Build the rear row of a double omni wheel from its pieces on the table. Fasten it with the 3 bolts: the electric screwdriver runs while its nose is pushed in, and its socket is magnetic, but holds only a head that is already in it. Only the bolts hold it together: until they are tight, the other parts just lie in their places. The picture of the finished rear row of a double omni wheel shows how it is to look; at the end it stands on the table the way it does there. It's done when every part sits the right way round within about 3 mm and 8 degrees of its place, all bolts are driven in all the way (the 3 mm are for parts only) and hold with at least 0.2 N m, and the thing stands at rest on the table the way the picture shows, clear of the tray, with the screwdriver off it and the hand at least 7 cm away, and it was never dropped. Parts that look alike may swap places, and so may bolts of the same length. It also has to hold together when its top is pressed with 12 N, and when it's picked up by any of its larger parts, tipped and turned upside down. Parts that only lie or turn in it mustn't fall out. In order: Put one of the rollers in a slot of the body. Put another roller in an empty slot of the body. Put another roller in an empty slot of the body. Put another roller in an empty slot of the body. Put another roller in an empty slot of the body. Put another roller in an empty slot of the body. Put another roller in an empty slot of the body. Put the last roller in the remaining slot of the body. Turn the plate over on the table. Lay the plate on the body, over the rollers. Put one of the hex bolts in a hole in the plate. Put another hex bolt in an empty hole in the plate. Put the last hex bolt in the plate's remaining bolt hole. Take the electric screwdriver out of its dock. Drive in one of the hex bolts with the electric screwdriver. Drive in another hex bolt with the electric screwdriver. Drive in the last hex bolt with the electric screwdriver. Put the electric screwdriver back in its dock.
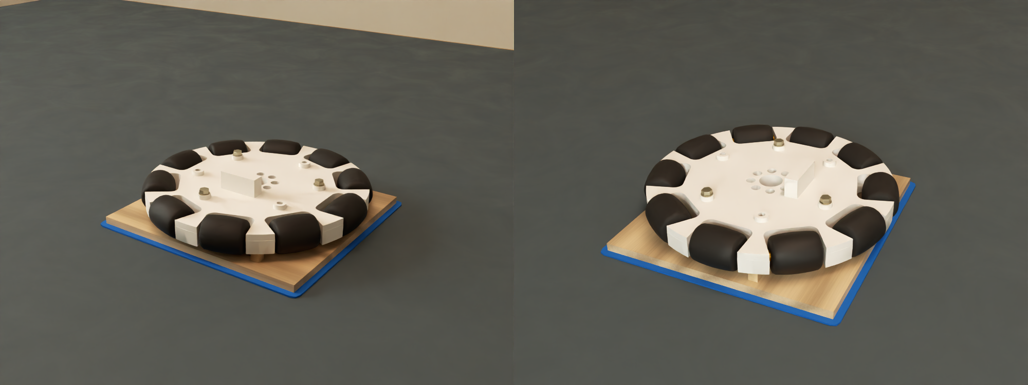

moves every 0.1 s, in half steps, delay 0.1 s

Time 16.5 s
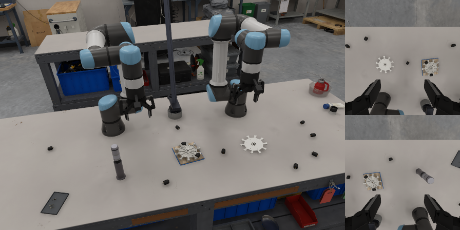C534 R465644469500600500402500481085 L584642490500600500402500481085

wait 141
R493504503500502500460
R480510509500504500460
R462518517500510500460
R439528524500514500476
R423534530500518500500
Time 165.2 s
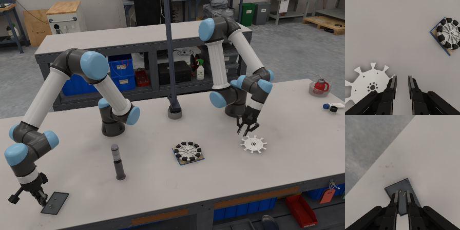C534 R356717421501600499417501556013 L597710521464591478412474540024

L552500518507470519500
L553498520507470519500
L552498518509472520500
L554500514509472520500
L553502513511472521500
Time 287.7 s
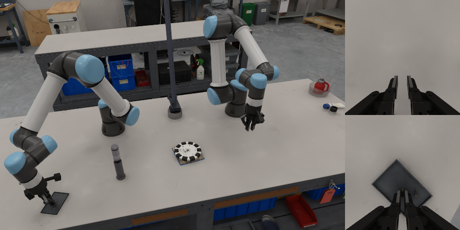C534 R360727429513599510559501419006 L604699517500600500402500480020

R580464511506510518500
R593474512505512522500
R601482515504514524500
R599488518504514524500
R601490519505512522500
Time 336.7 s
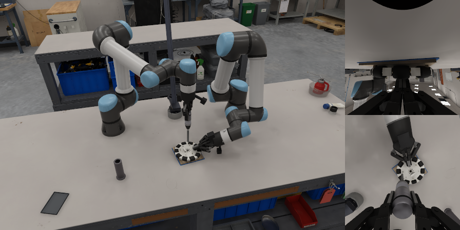C534 R520678519500600501467500405033 L530723507410543502498500400000

hold
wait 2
R500500500
R506504494
R512508488
R510512492
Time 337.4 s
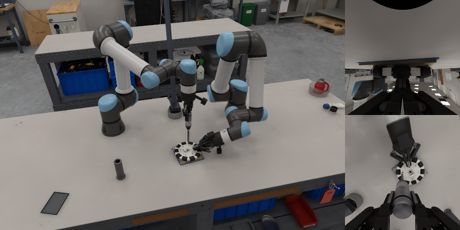C534 R521678518500600501467500405033 L530723507410543502498500400000

R505510496
R500510500
R500510500
R500512500
R500514500
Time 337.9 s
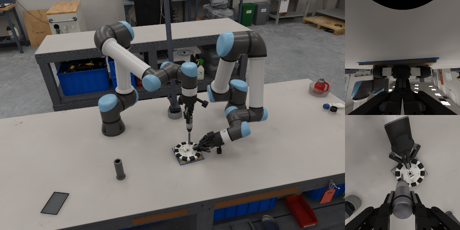C534 R522681517500600501468501405033 L530723507410543502498500400000

hold
hold
R497508501
R498510499
hold
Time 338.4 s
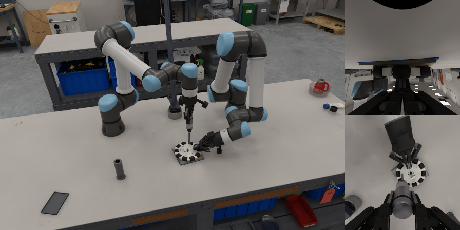C534 R522682517500600502468502405033 L530723507410543502498500400000

hold
R497510501
hold
R498510499
hold
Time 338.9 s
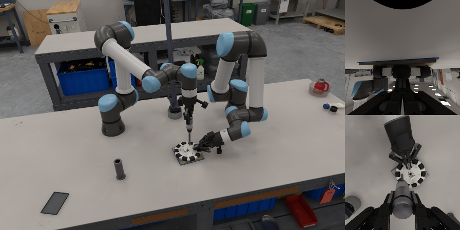C534 R522683517501600501468501405033 L530723507410543502498500400000

hold
R497510501
hold
hold
hold
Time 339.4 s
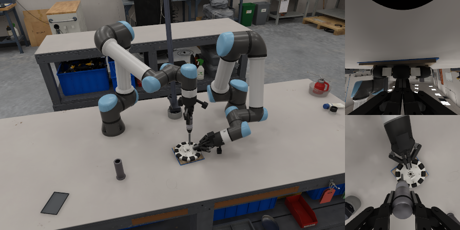C534 R522683517501600501468501405033 L530723507410543502498500400000

R498510499
hold
R498510499
hold
hold
